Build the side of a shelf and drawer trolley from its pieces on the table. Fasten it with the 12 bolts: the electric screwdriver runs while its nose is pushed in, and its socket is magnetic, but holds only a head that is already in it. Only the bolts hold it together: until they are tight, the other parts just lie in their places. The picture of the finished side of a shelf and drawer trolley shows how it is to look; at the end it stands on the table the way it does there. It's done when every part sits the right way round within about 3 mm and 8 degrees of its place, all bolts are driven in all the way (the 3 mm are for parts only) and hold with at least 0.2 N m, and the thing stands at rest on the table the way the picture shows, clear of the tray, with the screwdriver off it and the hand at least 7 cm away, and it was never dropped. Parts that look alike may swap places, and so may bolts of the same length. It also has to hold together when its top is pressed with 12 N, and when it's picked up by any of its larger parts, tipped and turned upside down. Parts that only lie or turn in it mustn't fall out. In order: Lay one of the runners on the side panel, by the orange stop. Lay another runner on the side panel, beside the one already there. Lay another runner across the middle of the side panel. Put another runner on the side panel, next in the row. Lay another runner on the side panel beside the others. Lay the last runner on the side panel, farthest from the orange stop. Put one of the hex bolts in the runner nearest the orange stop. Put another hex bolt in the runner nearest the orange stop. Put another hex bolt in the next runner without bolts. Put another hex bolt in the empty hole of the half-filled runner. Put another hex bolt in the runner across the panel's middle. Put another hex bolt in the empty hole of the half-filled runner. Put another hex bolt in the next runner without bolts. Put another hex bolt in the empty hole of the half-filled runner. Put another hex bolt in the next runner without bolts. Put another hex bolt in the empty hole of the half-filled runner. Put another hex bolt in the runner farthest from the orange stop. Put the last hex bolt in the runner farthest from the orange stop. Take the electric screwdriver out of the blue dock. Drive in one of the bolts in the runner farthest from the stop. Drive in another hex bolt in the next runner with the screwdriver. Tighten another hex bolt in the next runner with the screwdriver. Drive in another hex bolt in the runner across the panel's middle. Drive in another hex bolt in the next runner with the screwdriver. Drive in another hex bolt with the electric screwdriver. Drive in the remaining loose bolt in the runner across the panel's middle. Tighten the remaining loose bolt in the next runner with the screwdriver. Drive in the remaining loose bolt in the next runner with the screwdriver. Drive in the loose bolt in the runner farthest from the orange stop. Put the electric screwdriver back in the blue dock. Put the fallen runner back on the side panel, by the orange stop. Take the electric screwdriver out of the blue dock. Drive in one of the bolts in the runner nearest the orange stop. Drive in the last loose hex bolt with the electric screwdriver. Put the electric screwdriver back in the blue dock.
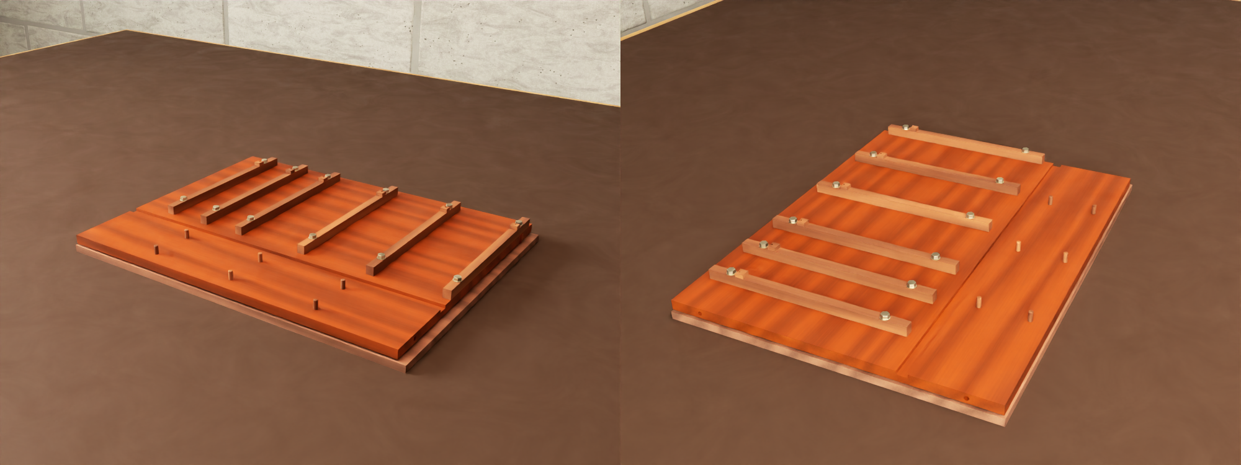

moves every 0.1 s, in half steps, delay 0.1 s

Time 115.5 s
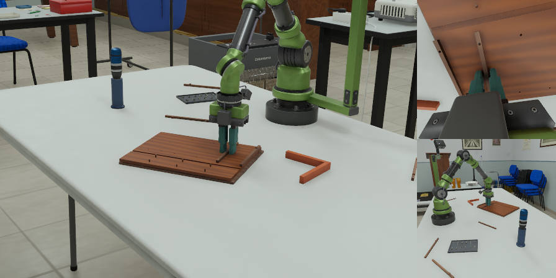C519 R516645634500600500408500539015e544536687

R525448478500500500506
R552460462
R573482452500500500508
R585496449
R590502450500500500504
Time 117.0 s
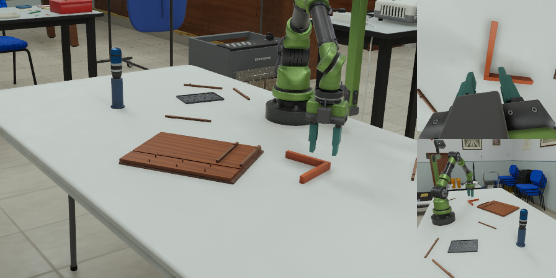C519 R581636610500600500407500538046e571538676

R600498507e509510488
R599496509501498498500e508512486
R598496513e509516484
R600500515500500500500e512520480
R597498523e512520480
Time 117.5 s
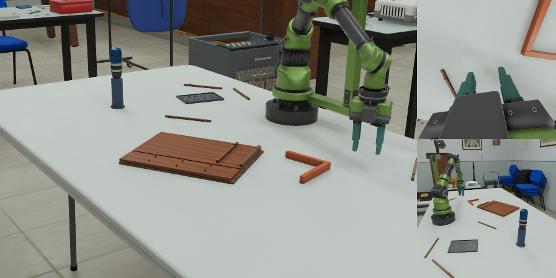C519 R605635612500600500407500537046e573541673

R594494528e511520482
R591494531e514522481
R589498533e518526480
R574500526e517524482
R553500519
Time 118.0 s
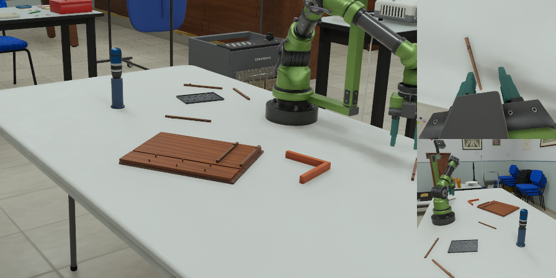C519 R633634621500600500407500537046e579548667

R529500508e508512492
R510500503
hold
hold
hold
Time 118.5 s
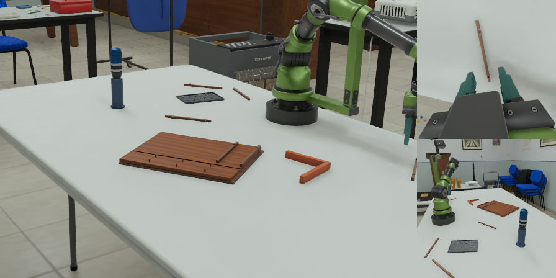C519 R638634622500600500407500537046e580550666

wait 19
R497514495500500500484
R495540486e490532476
R495556482500500500472
R495556480e495542474
R498546485498500499480
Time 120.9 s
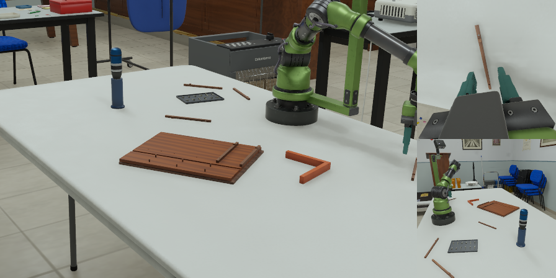C519 R637642620500600500407500537036e579555662

R500534494
R500520500500500500500
hold
hold
hold
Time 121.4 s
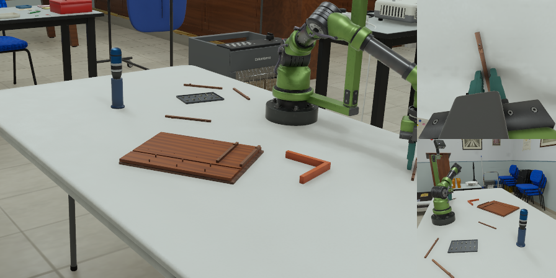C519 R637650618500600500407500537016e579560659

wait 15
R500500500500500500484
hold
hold
hold
hold
hold
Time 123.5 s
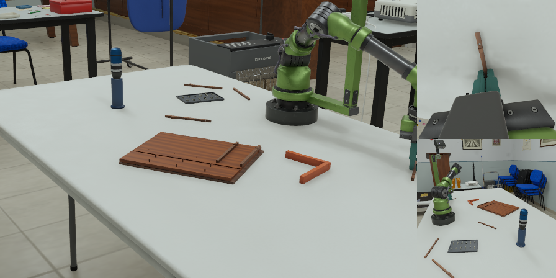C519 R637649618500600500407500537005e579560659

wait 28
R500496500
R491472495500506500500
R478446490500514500500
R462446481501524498500
R449464475500532500500e464482509
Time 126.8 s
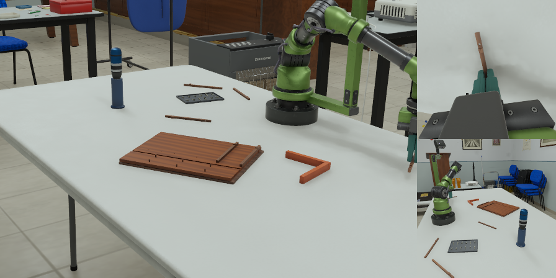C519 R634642617500600500410501544005e577557661

R440480477500538500500
R437486481500538500500
R437490481500538500500
R439494481502538501500
R440498484502538501500
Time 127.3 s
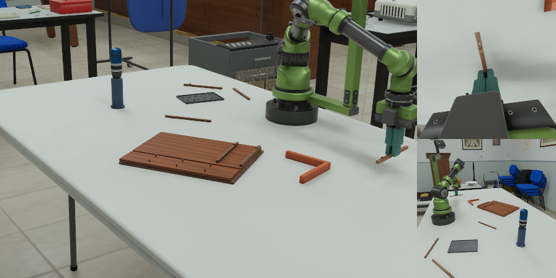C519 R617637611501600500431501572005e568552664

R442498486500538500500
R441500490500538500500
R441500490499536502500
R439498494500536500500e470492510
R438498498500538500500
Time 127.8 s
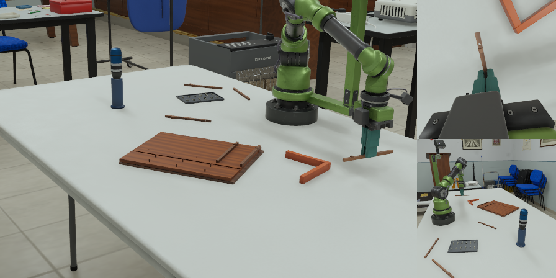C519 R599637607501600500464500593005e559549667

R438502498500538500500
R439502496500538500500
R439502496500538500500
R438502498500538500500
R437500501500536500500
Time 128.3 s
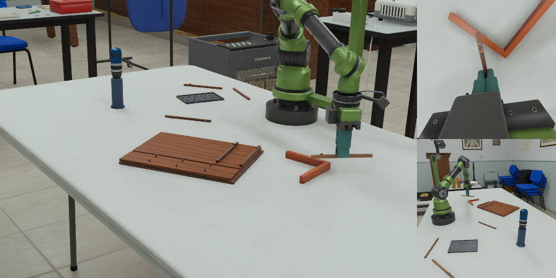C519 R582637607501600500500500600005e552547671

R439498504500536500500e472494517
R439500504500538500500
R438502506500538500500
R438502508500538500500
R440502508500538500500
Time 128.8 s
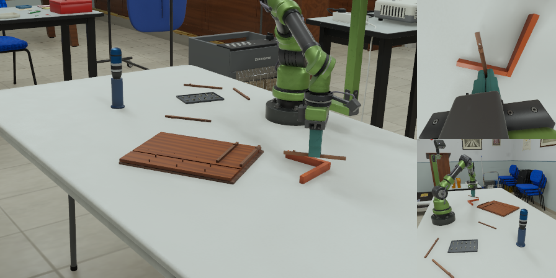C519 R567637608501600499531500595005e547545674

R441500511502538501500
R444498516502536501500
R444498516500536500500
R444498516499538502500
R443498518500538500500e482494520
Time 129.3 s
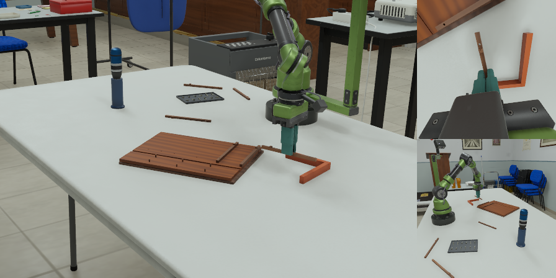C519 R549637612500600500566500575005e542542680

R445500518500538500500
R445500520500538500500
R444500522500538500500
R446500523500536500500
R447500525500538500500
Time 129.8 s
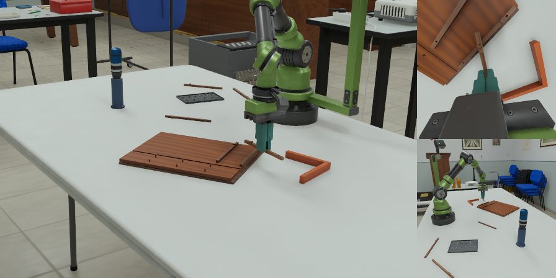C519 R534637618501600499588500548005e538540685

R449498527500538500500
R446500529500538500500
R448502531502536501500e484496520
R450504532502536501500
R454502531500538500500
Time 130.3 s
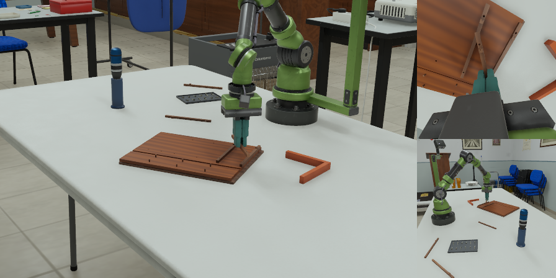C519 R520637626500600500599500514005e534539690

R456500531500538500500
R456498531500538500500
R456500533500538500500
R457498536500536500500
R457496534500534500500
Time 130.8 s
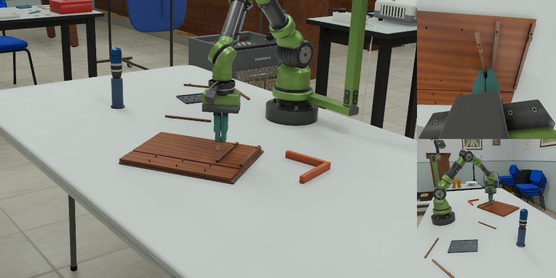C519 R510637634500600500598499481005e533537694

R465500530500530500500
R475504524502522501500
R486504513502512501500
hold
hold
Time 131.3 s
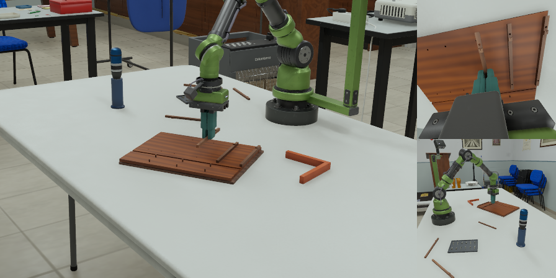C519 R503637640500600500592500461005e532536697

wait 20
R499506502
R495524503
R491540504
R493538504e481516495
R495526505499500502500
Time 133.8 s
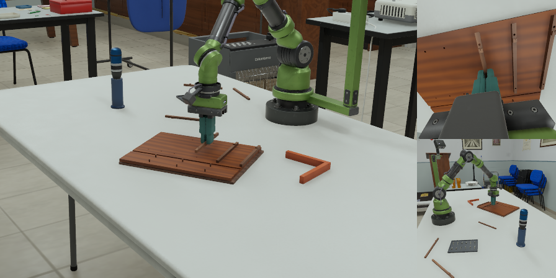C519 R502642640500600500592500461005e531538695

hold
hold
R500500500
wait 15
R498500499
R496500499
hold
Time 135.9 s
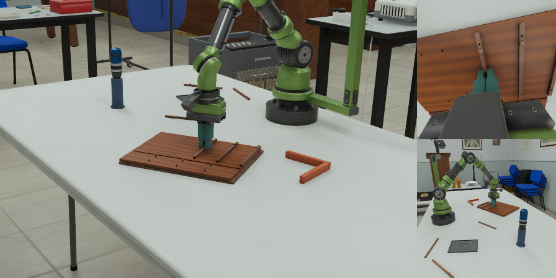C519 R501645641500600500592500461005e529539695

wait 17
R502502501
hold
hold
hold
hold
hold
hold
hold
hold
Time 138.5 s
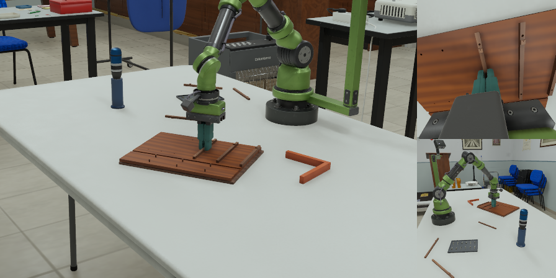C519 R501646641500600500592500461005e529540695

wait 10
R500502500500500500514
R500502500500500500510
hold
hold
hold
hold
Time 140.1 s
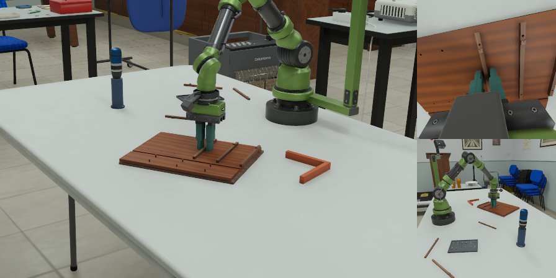C519 R501646641500600500592500461015e529540695

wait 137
R500496500
R500488500
R497476503500500500504
R481458516500496500500
R463454529500488500500
R441472548500482500500
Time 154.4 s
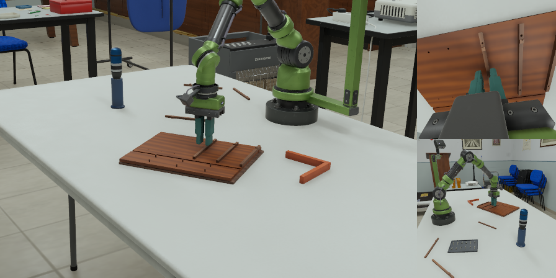C519 R498639643499600500593501464015e530536699

R428492565500478500505
R429500578500476500500e470504548
R434502583500474500500
R435500584500476500500
R437498584500476500505
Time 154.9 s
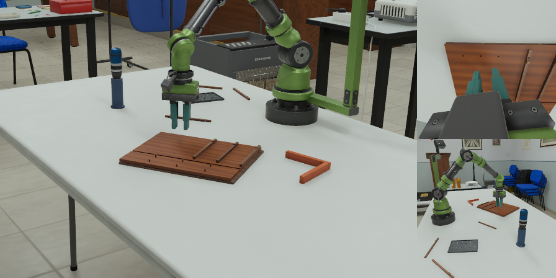C519 R481637660500600499598500482023e525536709

R443494586502476501500
R451494588502474501503
R456494594500474500500
R460496599500476500500e491502556
R464498600500476500500
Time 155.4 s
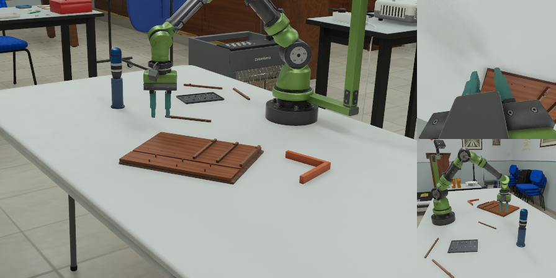C519 R466636684500600499600500506031e521536721

R468500601500476500505
R473500598502476501500
R478500596502476501503
R484500597500476500500
R489500601500476500500
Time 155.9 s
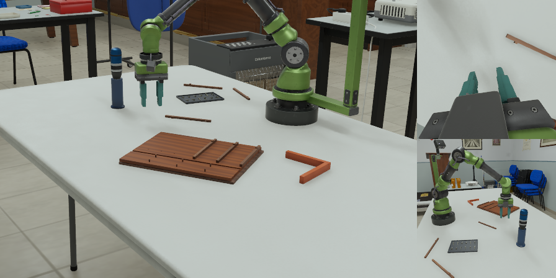C519 R458636711500600499596501528039e521537734

R492500604500474500500e507500533
R496498605502474501505e509496519
R504496605502476501500e511494511
R511498605500476500500e510494509
R516500608500476500500e508496510
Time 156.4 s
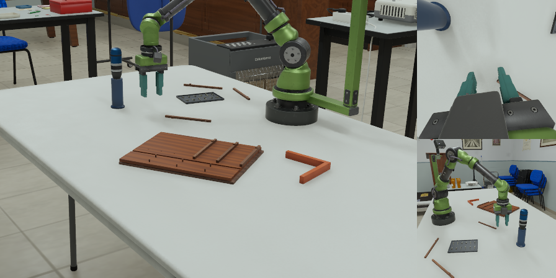C519 R457635742499600499586501551044e524536743

R520500609500476500500e505498512
R527500607502476501500e505500512
R532500604502474501505e505500514
R539502600500474500500e503502513
R544504597501476498500e501504513
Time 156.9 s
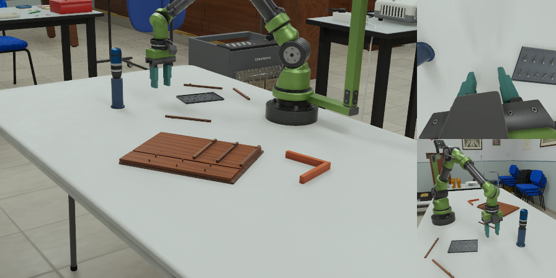C519 R463635771499600499572501570044e525536746

R546500596501476498500e500504515
R549496594500476500497e500504515
R554496592502476501500e500504515
R557498586502474501500e500506515
R565500582500474500500e500506516
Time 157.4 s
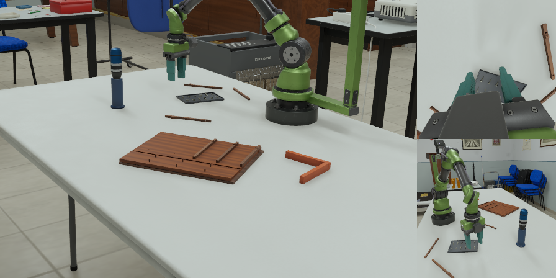C519 R477635797499600499554501584049e525537751

R572500578500476500500e500506516
R574500572501476498500e500508516
R569500565501478498500e498510516
R560500552500482500500e495510511
R546502536500486500500e494508507
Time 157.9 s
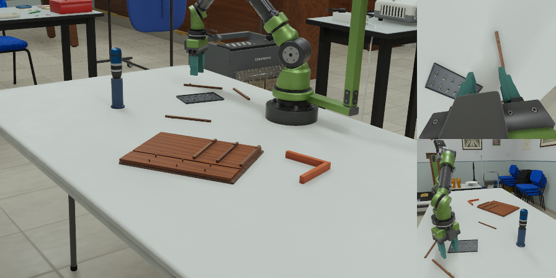C519 R496635817499600499535501594046e525540755

R524502517
hold
R500500500
hold
hold
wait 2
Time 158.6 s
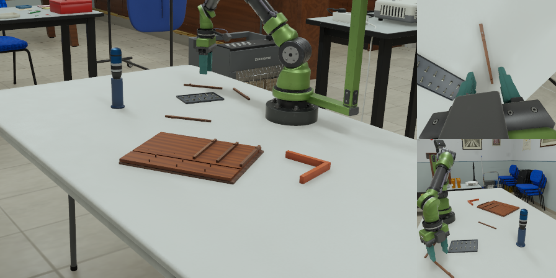C519 R500635820500600499531501595046e524540756

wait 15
R498508501500498500484
R492532506e473526501
R489550509500500500472e456542500
R490554508e458544501
R492548506502500501470
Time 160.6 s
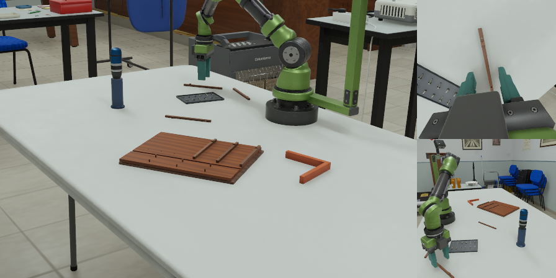C519 R499643821500600499530501595042e519545756

R497536503e477528500
R501524502
hold
hold
hold
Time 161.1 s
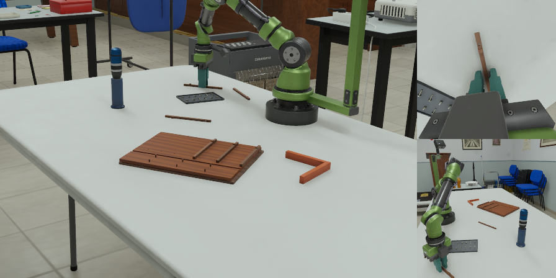C519 R498650822499600500530500595016e514552757

R500500500
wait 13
R500500500501500498484
hold
R500500500500500500500
hold
hold
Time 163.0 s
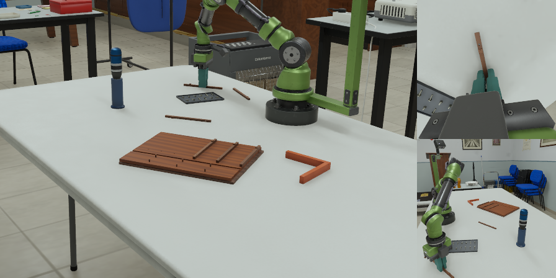C519 R498650822500600500530500595006e514552757

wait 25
R498494499
R489468493500502500500e497492481
R476444483500508500500
R456446463500514500500
R441462444500520500500
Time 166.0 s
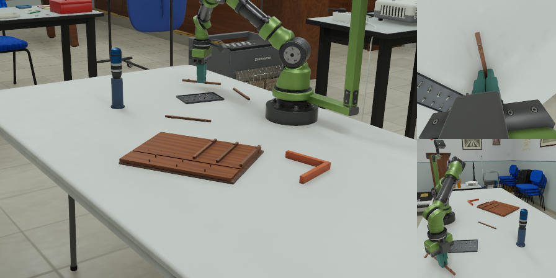C519 R494642819500600500534500594005e514548751

R436478431500524500500
R438488425500524500500e482502437
R437494420498524499500
R436496416498524499500
R438498415500526500500
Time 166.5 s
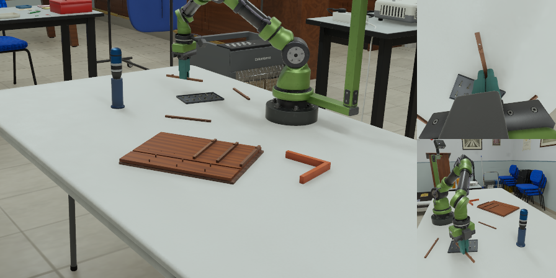C519 R477637799500600500554500584005e510548734

R443500414500526500500
R447500413500524500500e492512438
R452498412499524502500
R459496408499524502500
R464496405500524500500
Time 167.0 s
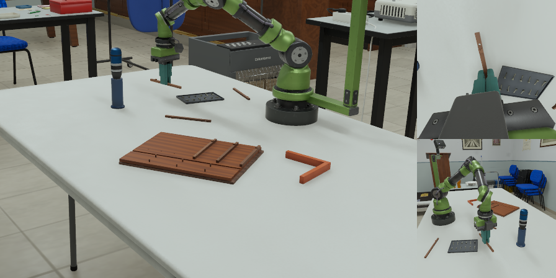C519 R464636778500600500570500571005e508550720

R465498401498524499500
R467496402498524499500e509514436
R474496399500526500500
R481500395500526500500
R485504396500524500500
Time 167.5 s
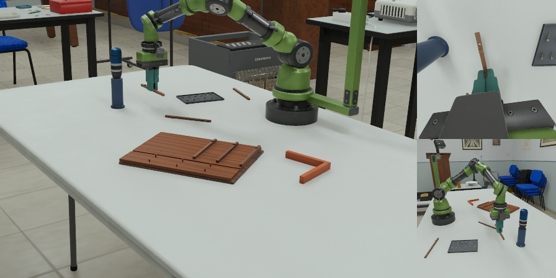C519 R455635751500600500585500552005e511553703

R488506399500524500500
R495506397500524500500
R503504397500524500500e533516439
R510502397498524499500
R512500397498526499500
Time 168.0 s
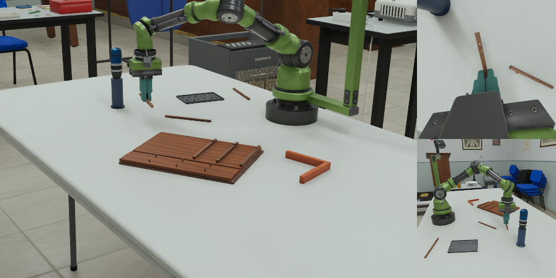C519 R453637723500600500595500532005e518557686

R515500400500526500500
R519498401500524500500e545518448
R523498403500524500500
R526498406500524500500
R532496407500524500500
